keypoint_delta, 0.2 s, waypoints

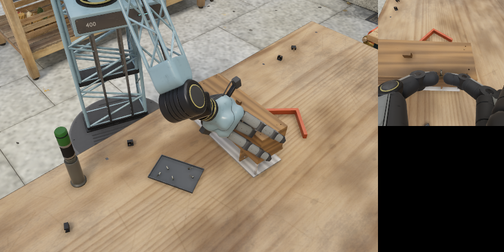R 156 702 724, 62 65 44, 58 1 -82, 7, tips 0 -16 158, 30 125 156, 0 14 160, -30 125 157. Base. Camera 1638, 0 71 71, 100 0 0

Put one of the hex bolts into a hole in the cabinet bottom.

R489519489517461523523461516t500500500i500500500m500500500r500500500 B500500500
